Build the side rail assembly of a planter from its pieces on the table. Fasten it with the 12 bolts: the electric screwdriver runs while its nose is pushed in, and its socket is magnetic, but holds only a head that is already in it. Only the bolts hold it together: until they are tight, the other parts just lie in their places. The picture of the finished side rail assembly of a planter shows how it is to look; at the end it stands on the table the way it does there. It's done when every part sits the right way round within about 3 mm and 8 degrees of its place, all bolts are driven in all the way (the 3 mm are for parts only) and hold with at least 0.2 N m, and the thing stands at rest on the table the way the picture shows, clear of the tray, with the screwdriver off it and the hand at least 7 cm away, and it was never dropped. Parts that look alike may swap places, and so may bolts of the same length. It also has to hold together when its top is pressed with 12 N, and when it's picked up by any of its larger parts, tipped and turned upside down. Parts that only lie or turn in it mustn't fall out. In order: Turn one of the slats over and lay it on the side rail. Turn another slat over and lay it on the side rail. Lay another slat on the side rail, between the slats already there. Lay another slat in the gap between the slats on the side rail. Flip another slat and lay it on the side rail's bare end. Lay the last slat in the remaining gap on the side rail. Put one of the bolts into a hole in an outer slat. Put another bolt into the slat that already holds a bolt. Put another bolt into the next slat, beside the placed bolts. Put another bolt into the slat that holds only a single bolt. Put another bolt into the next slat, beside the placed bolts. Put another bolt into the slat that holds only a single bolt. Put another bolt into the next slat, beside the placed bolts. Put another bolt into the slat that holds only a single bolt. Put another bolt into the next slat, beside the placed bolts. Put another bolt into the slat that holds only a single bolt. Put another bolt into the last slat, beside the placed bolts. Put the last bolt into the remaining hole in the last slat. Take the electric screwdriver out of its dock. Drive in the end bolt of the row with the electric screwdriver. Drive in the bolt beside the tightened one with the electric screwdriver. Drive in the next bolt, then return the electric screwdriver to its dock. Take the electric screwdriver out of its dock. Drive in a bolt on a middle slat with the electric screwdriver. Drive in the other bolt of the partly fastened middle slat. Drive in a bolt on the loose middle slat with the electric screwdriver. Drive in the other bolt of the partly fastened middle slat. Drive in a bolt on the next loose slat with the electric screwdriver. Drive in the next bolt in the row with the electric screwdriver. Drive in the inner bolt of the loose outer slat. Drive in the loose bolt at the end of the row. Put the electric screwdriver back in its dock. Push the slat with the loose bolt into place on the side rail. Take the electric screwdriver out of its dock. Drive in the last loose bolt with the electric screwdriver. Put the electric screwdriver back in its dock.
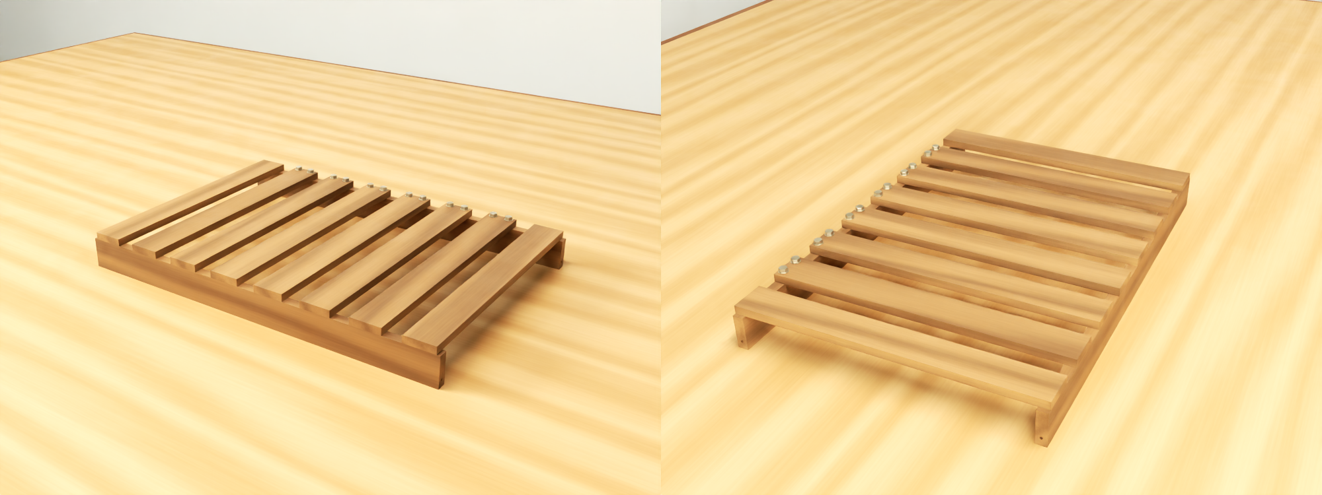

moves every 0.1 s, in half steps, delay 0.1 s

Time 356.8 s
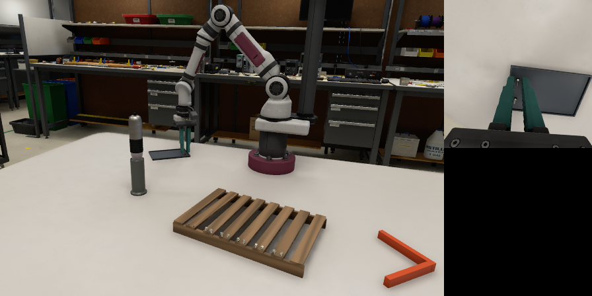C518 R469605553500600500408500460012

R500500500
hold
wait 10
R500502500
R501504499
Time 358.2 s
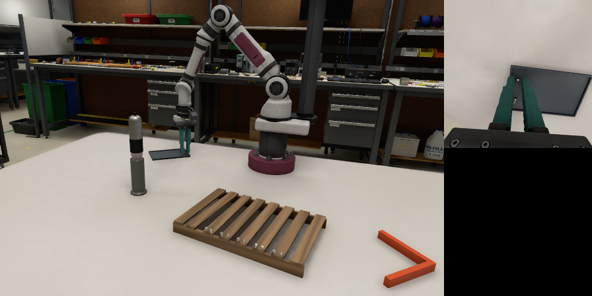C518 R469605553500600500408500460012

R500506497
hold
R496502499
R494500497
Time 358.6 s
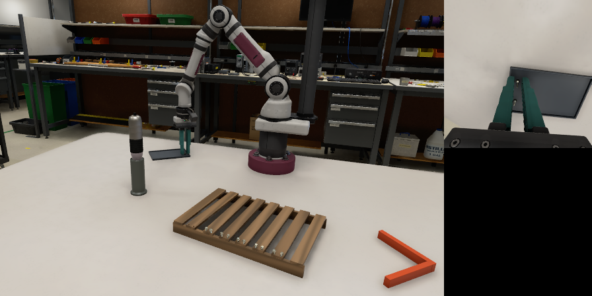C518 R468606552500600500408500460012

R493500499
R493500499
R494500497
hold
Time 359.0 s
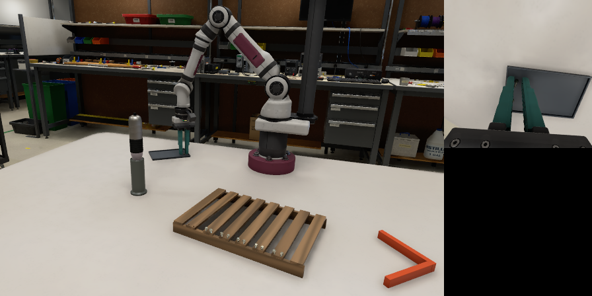C518 R467606552500600500408500460012

hold
hold
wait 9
R500498500
R501494501
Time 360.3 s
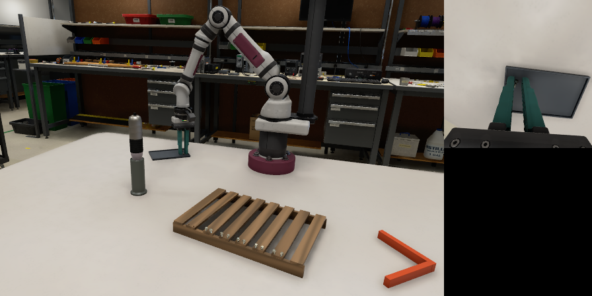C518 R467606552500600500408500460012

R503492500501502501500
R503496500507510501500
R503500500511518503500
R503500500514520505500
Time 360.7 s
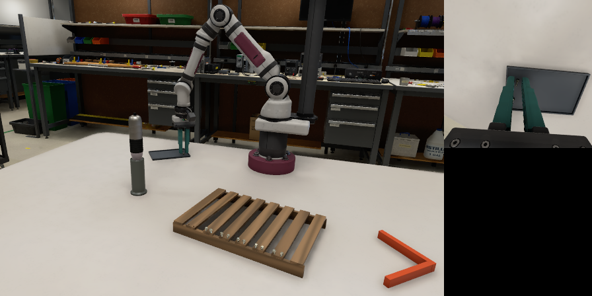C518 R467605552499600505406500467012

R501498499514518505500
R499498499509510503500
R500500500
hold
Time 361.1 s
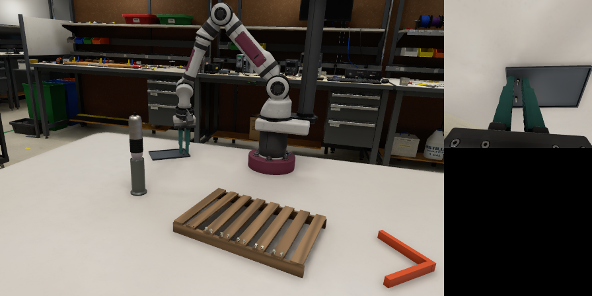C518 R468605552497599511403500475012

hold
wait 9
R500504500
R499510499
R499510499
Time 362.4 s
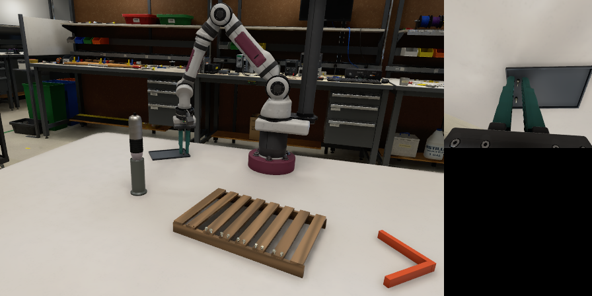C518 R467606552497599511403500475012

R501508501
R501506501
hold
hold
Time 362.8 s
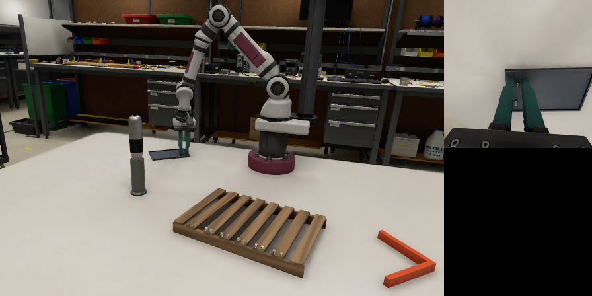C518 R468607552497599511403500475012

R500502500500500500497
hold
R500502500500500500497
R500502500500500500497
hold
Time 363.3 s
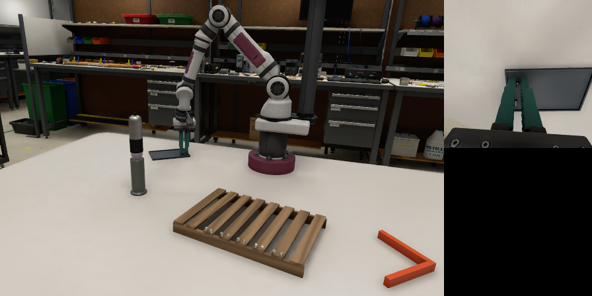C518 R467607552497599511403500475008

hold
hold
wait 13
R500496497
R498484490497500503500
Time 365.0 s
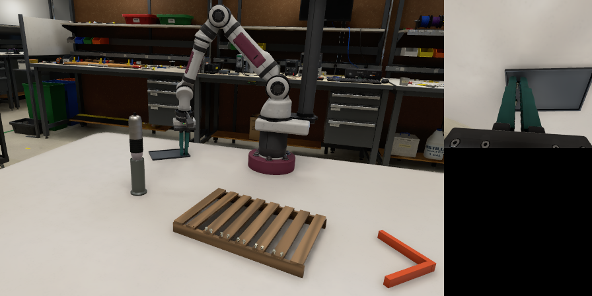C518 R467606552497599511403500475006

R494476472493500507500
R486474445487498513500
R483478428485496516500
R485482421480496517500
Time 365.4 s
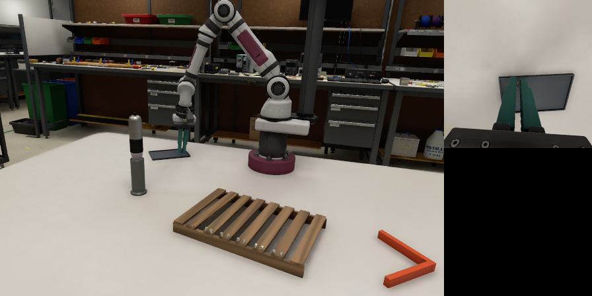C518 R465601541488599504404490474006

R486486422478496514500
R486488431480496512500
R485488432480496509500
R488488432479496507500
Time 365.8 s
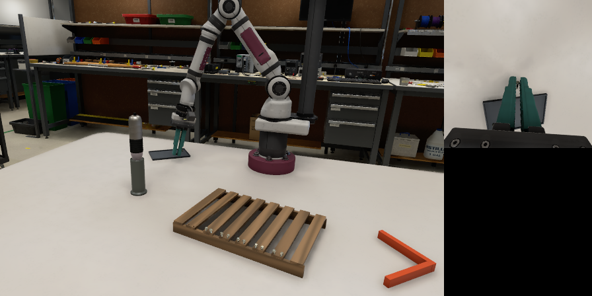C518 R462599525480597490406478474006

R490488424476496507500
R494490411473496507500
R496488404470494508500
R498484401468494505500
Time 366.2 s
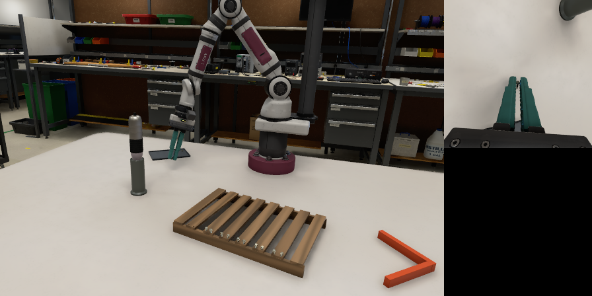C518 R461597507475593472408468476006

R501484398467494502500
R504488398467492499500
R506490399467492496500
R511490399467492493500
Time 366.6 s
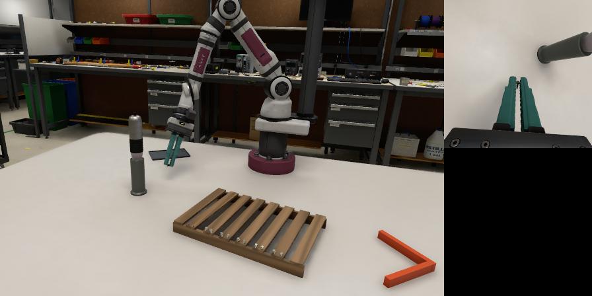C518 R462594485478584451409464479006

R518492401469492492500
R521494401469490489500
R524494401469490486500
R528494399470490485500
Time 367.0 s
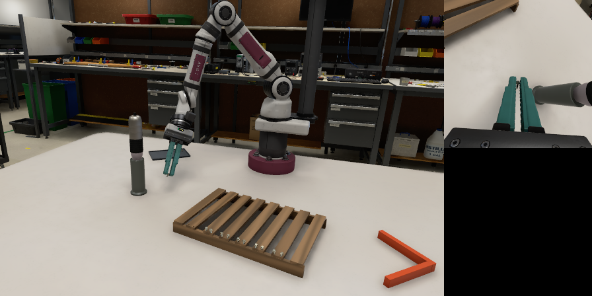C518 R467593463488573433407467481006

R530496401471488483500
R531496402473488482500
R534496405474488481500
R537496408474486478500
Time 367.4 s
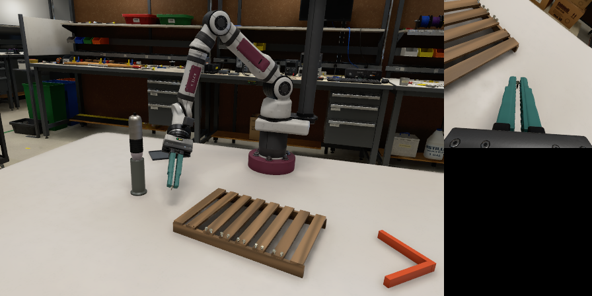C518 R474593441503560420405476478006

R538496409477486475500
R540496413480486475500
R540500419481486476500
R538504426483488478500
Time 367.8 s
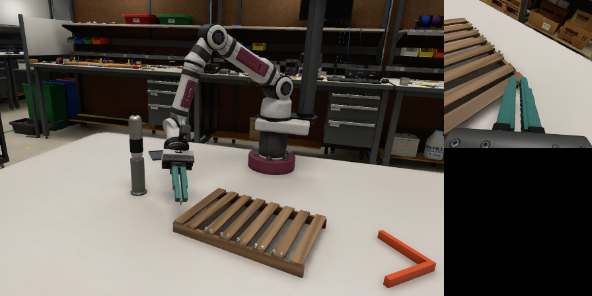C518 R482592422522545414405490470006

R533506437486490480500
R528508451490492485500
R519510469494494489500
R510514484496496493500
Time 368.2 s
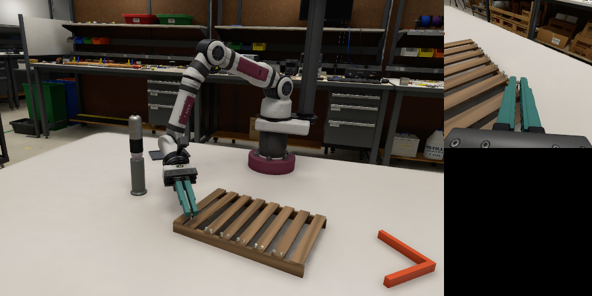C518 R488594411533536413407499464006

R506512494
R501506499
hold
hold
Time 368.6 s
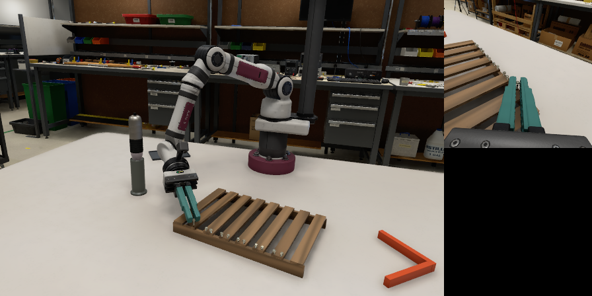C518 R489596410534534412407500464006

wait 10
R500504500
R500506500
R500506500
R500504500
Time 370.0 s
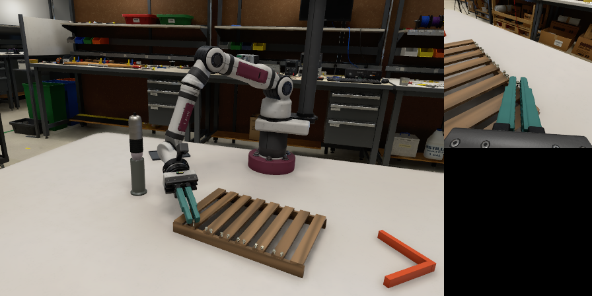C518 R489597410534534412407500464006

hold
hold
hold
hold
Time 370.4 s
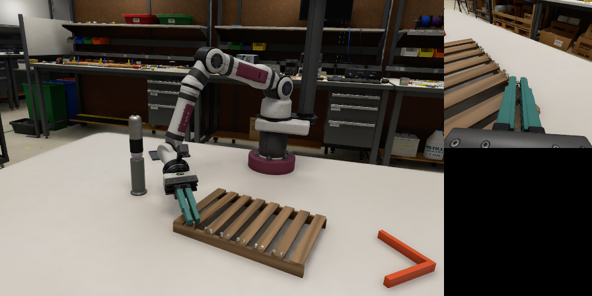C518 R489597410534534412407500464006

hold
hold
hold
hold
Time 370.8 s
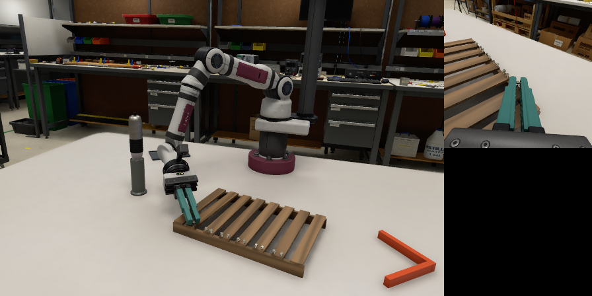C518 R489597410534534412407500464006

R500502500
R503502500
R504502499
R506502497
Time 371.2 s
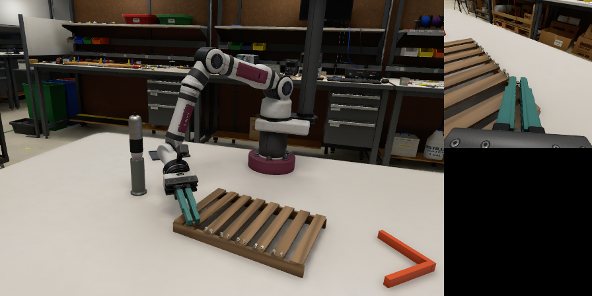C518 R489597410534534412407500464006

R506502497
R506500497
R503500497
hold
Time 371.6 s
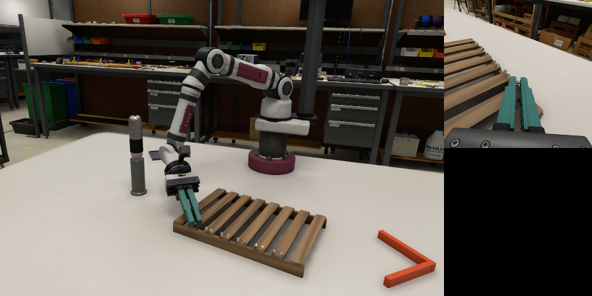C518 R490598410534534412407500464006

hold
hold
hold
hold
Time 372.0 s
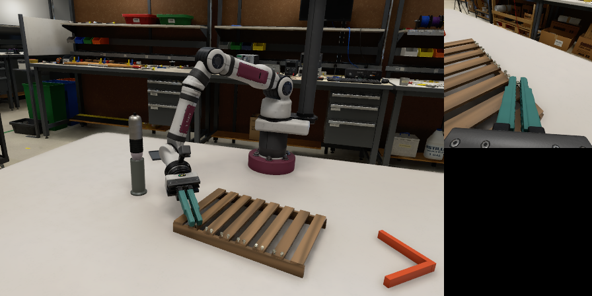C518 R490598409534534412407500464006

hold
hold
hold
R500502500
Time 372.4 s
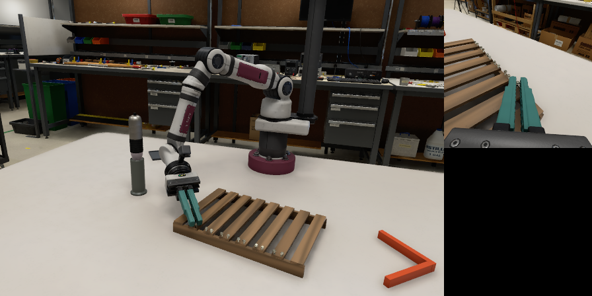C518 R490598409534534412407500464006

R501502501500500500506
R501502501
hold
hold
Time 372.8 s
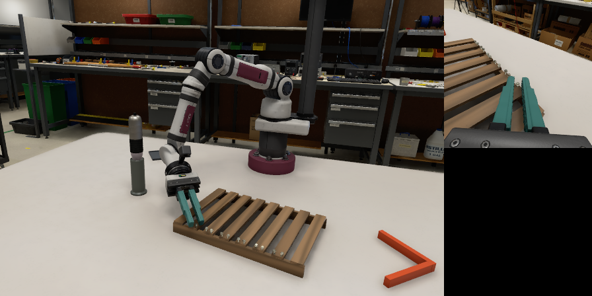C518 R491598410534534412407500464012

hold
R497490503
R496476504501502501500
R485474521503504508500
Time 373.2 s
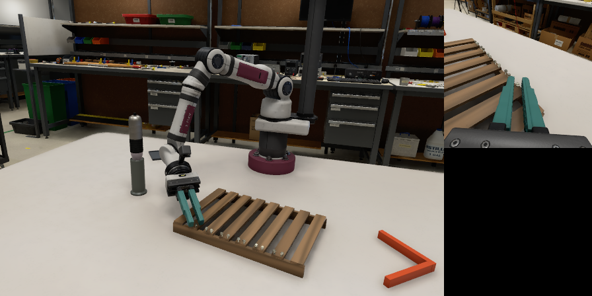C518 R490597410534534412407500464012

R470478543506508514500
R459484563510510521500
R450490580515512525500
R449494590516514527500
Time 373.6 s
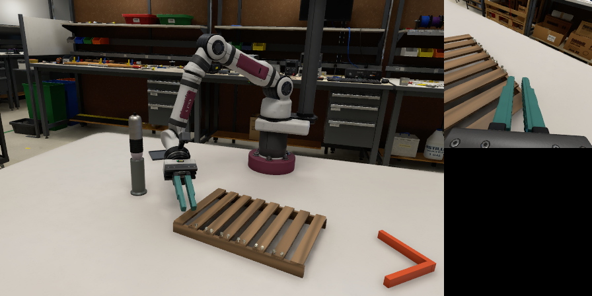C518 R483592421523543413405489470012

R451496594517514525500
R453500594520512522500
R456504597523510522500
R460504598523510522500
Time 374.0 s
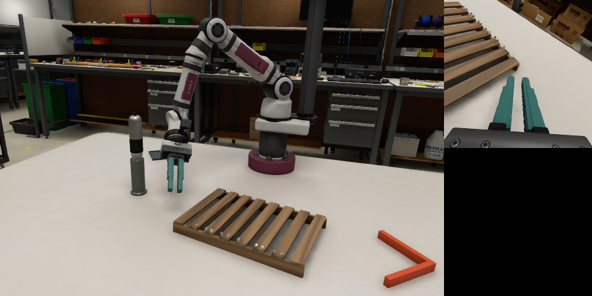C518 R472591442505557418406475478012

R463502595523510519500
R466502595526508517500
R468502597527508515500
R470504597527508515500
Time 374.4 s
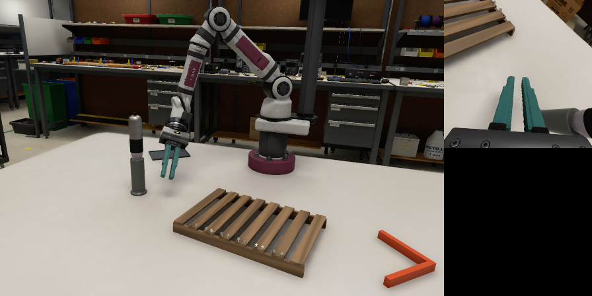C518 R465591463490570429408466479012

R475506598527508512500
R478506601527506509500
R482508605528506508500
R485510605528506505500
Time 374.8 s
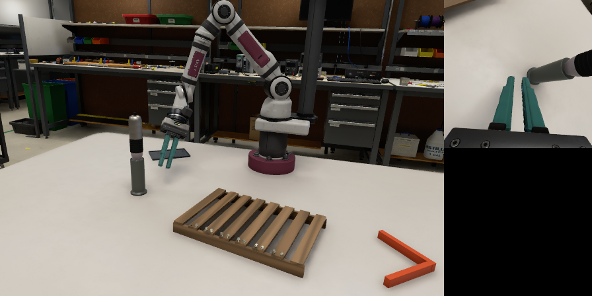C518 R459592485481580444411462476012

R489510603530504504500
R493508605530504501500
R499504608530504498500
R502506607530504495500
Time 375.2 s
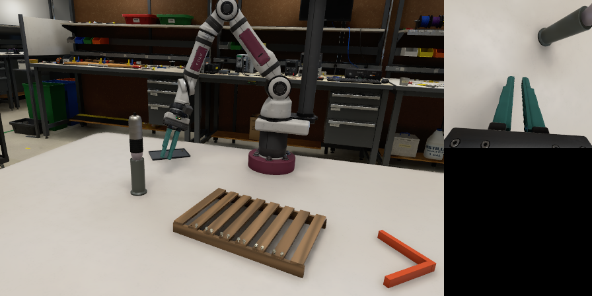C518 R458593511477590464410466471012

R503512606528504494500
R504514605528502491500
R506514606527502490500
R510514605524502487500
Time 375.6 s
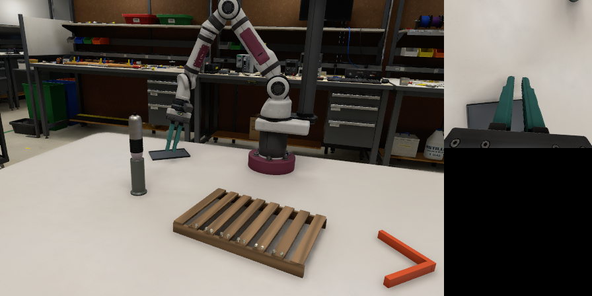C518 R458595531482596479409475468012

R514516603524502484500
R514518597522502483500
R514518586518500484500
R514520569514500486500
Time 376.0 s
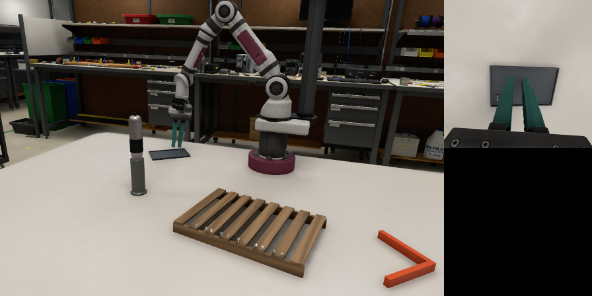C518 R461599552492599493406491466012

R514522555511502489500
R510520535507502493500
R506518517504500496500
R503512506
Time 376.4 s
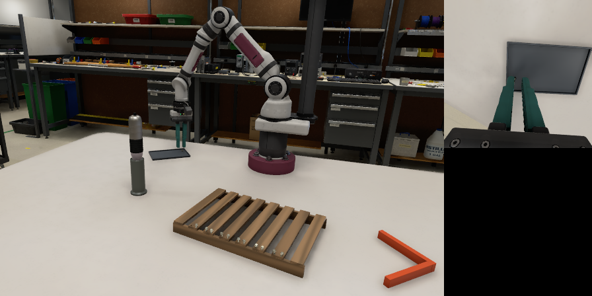C518 R464604562500600499406499466012

hold
hold
hold
hold
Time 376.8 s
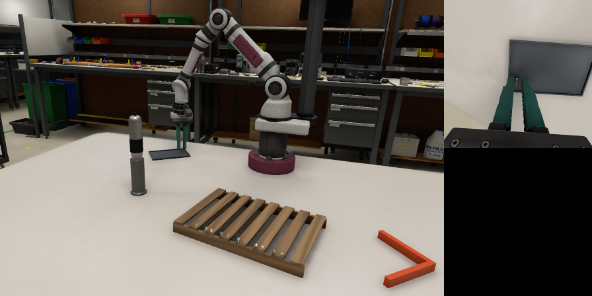C518 R464604563500600500406500466012

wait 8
R501506501
R503510500
R503508497
R499504496
